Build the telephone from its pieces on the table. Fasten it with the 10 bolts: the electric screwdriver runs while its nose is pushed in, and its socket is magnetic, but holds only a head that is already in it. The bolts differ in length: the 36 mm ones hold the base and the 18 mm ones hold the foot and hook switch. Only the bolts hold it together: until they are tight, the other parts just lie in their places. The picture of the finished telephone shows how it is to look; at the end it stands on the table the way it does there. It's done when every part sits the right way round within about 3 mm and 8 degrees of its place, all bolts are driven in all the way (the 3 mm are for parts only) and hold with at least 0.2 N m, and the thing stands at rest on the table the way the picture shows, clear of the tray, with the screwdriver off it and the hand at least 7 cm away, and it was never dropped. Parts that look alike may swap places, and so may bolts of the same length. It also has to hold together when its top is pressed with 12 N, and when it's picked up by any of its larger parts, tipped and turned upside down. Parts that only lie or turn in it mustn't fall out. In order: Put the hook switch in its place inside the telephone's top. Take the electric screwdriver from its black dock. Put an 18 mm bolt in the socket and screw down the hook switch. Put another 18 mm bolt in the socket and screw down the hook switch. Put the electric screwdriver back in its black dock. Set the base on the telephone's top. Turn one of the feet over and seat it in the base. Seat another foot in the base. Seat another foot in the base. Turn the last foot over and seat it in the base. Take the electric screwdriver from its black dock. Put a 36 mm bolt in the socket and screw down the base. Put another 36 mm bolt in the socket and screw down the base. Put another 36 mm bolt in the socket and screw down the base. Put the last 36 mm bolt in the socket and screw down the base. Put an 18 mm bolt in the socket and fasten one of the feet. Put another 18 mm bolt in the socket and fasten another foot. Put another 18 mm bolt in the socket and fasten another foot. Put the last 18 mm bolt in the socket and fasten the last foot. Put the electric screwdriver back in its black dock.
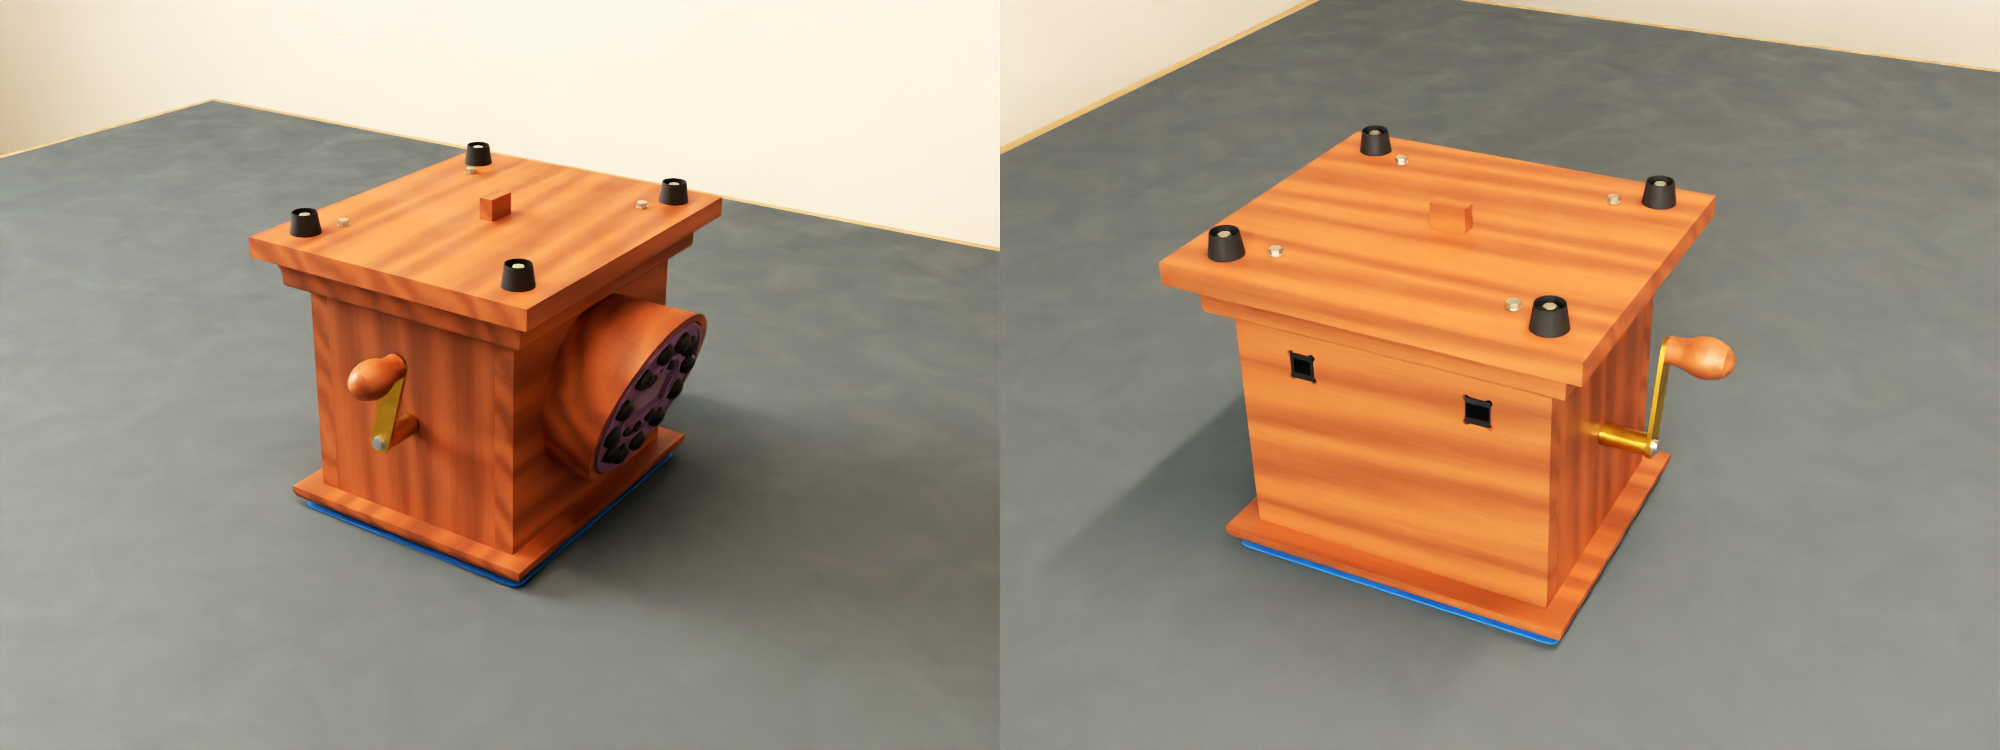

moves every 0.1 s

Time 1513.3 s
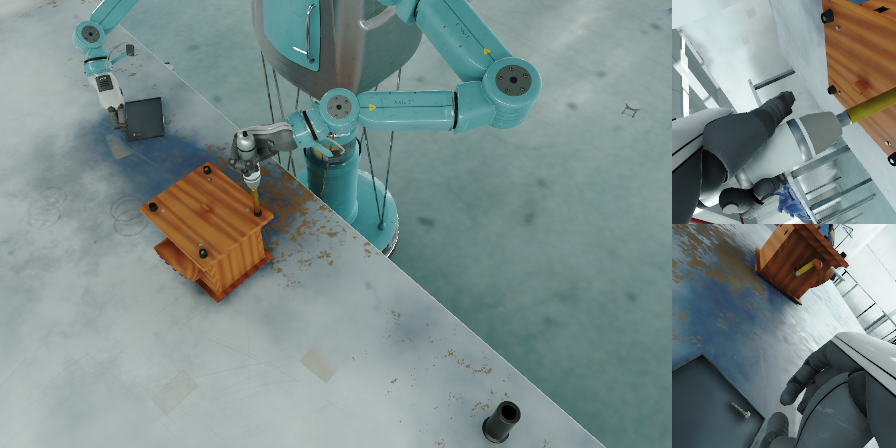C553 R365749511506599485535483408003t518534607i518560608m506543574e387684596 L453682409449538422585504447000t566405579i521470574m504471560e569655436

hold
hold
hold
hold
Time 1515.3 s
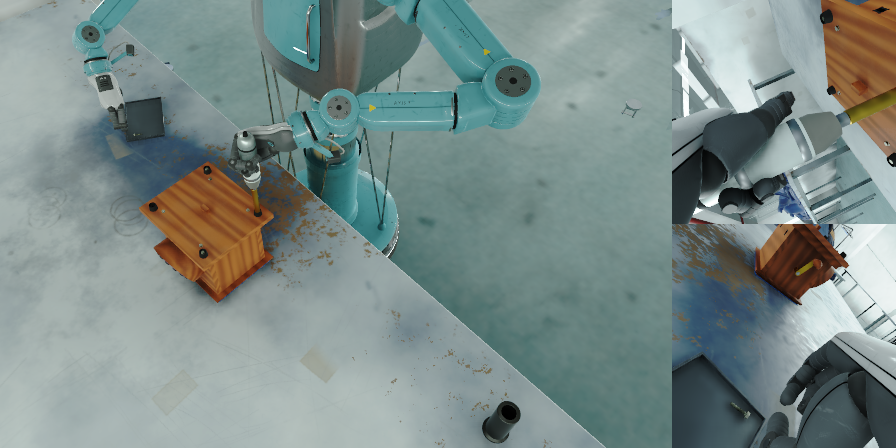C553 R365749511506599485535483408003t518534607i518560608m506543574e387684596 L453683409449538422585504447000t566405579i521470574m504471560e569655436

hold
hold
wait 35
R500501500
R502503500 L500505500
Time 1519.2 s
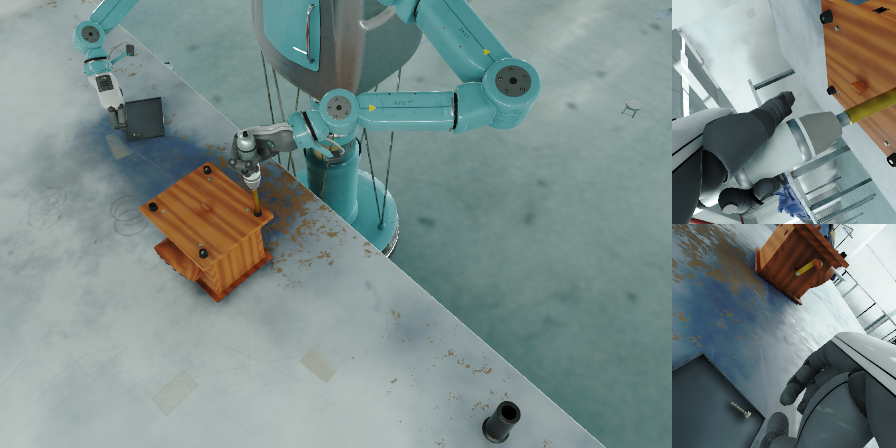C553 R365749511506599485535483408003t518534607i518560608m506543574e387684596 L453683409449538422585504447000t566405579i521470574m504471560e569655436

R505507501 L500503500
R507512501499501500500 L500501500
R508515501 L500498500
R506515502 L499494500
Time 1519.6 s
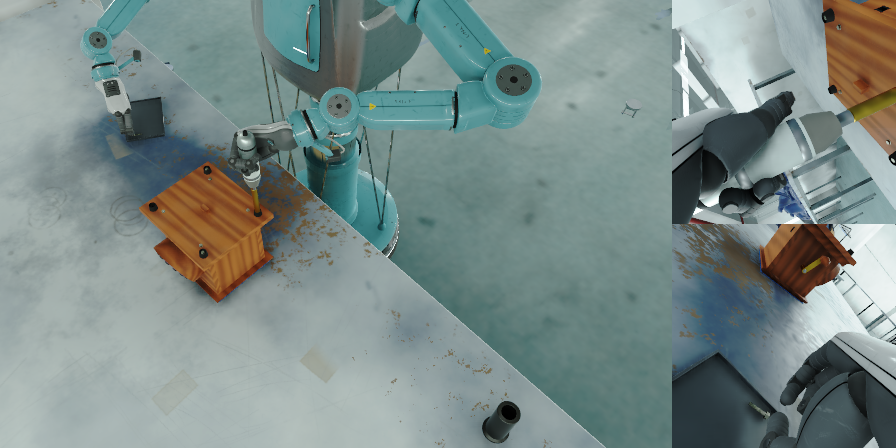C553 R368754512506598484535483408003t518534607i518560608m506543574e389686597 L453682409450538422585504447000t566405579i521470574m505471560e569655436

R503512501 L497491501
R502509501 L492487503
R501507502 L487484507500499501500
R499505503 L480487510500498500500
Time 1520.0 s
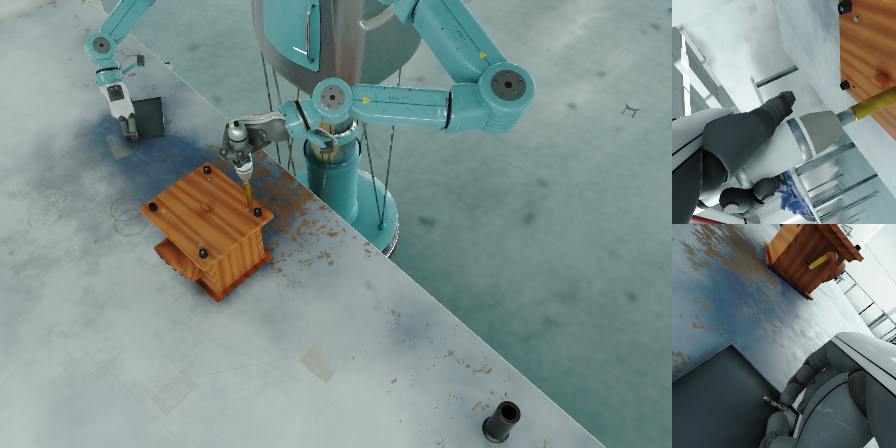C553 R368758512506598484535483408002t518534607i518560608m506543574e390688596 L449677410450537421585504448000t566405579i521470574m505471560e566656434

R499502503 L473489513500497500500
R499502504501500501500 L468491517501497500500
R499502504503500501500 L466491520501497500500
R499502504506500502500 L467491521500497500500
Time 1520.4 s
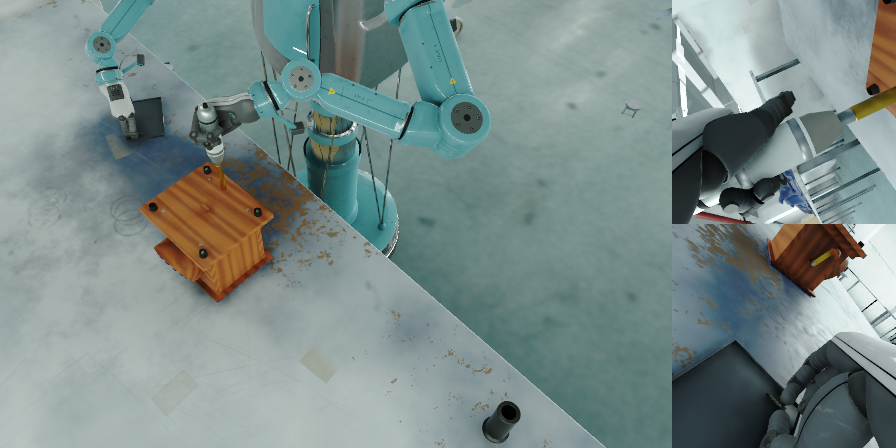C553 R368758514505599486535486407001t518535606i518560608m506543574e390687596 L436673417454537419587504452000t566405579i521470574m505471560e550670432

R500502505508500503500t499498501 L468492522500497500500
R501501506507500503500t499497501 L469492524500496500500
R501501506505500502500 L470492525500496500500
R500500505503500501500 L471492527501497500500
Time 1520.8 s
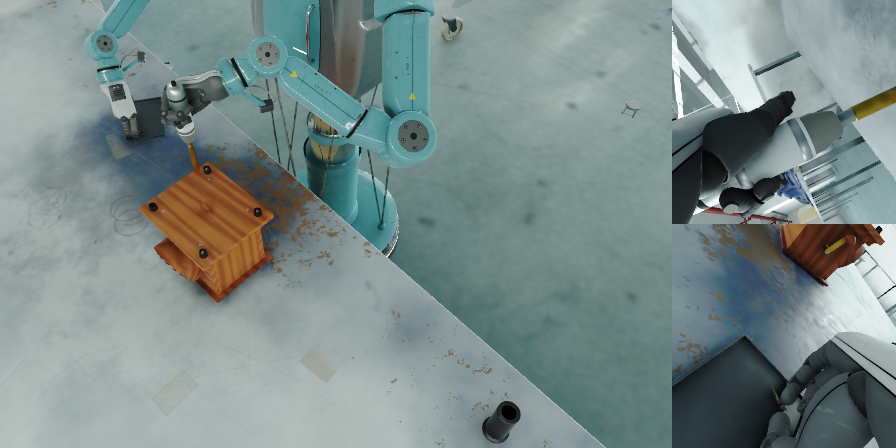C553 R368758516501600495535495406003t517534606i518560608m506543574e388685597 L423670426458536417590504456000t566405579i521470574m505471560e529680434

R501498504t500498501 L473492528501497500500
R500496502 L474491529500496500500
R500494500500503500500t501500500 L476491531500496500500
R500492498500507500500 L478491532501497499500
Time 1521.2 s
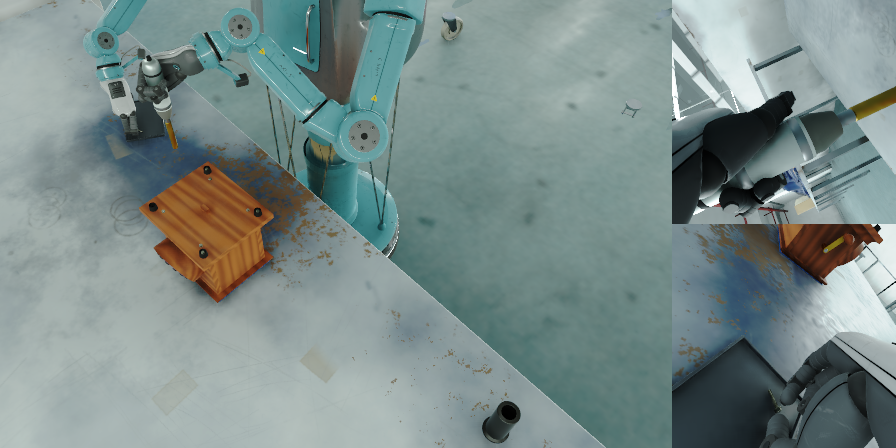C553 R368757517500600496534496406004t517532607i518560608m506543574e388684599 L414667437462536415592504461000t566405579i521470574m505471560e509684439

R501492498500511500500t500501500 L480491533501497500500
R501493499500515500500t500501500 L481492535500497500500
R500493500500518499500 L483492536500497500500
R500493500500518500500 L485492536500497500500
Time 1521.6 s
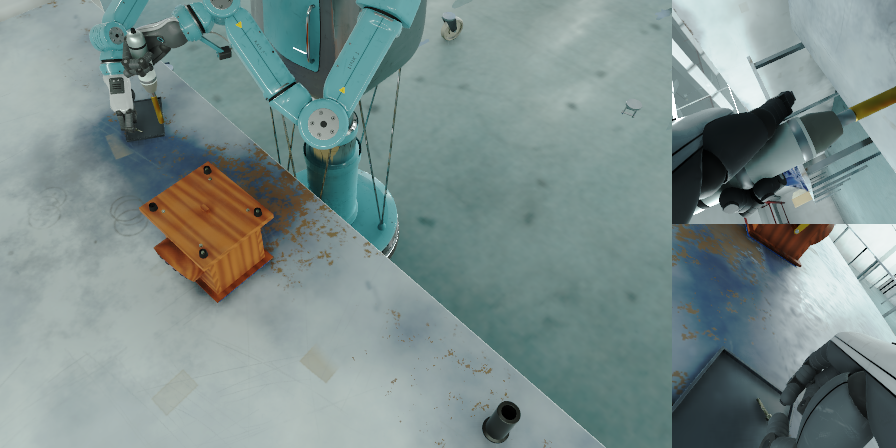C553 R368753517500600496511496401003t518533607i518560608m506543574e388683604 L405663452466536413594504465000t566405579i521470574m505470560e492684447

R501492500500519500500 L486493536501497500500
R502493501500519500500 L488495535501497500500
R501493502499519500500 L490497531500497500500
R500493502499518500500e506501510 L493500525500498500500
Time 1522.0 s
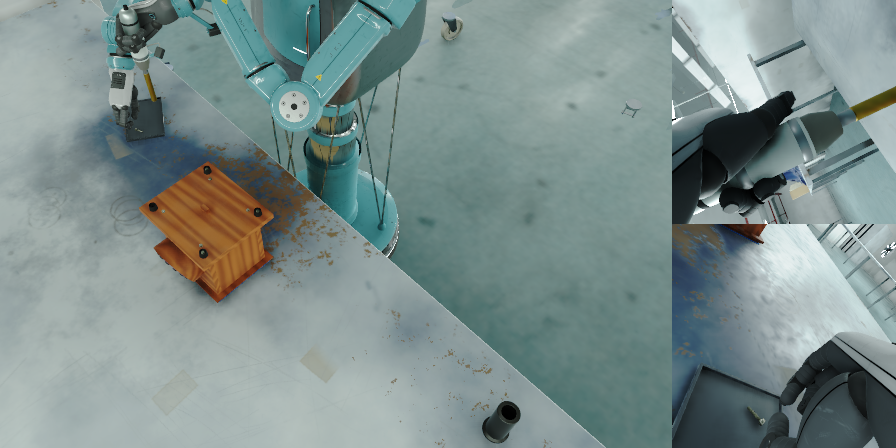C553 R369750517499600496484495401003t518534607i518560608m506543574e390683608 L400662466470536412595504470000t566405579i521470574m505470560e479682457

R500494502500516500500 L495502518
R500495502500512500500 L497504510
R501497502500508500500 L499504504
R500499501500504500500
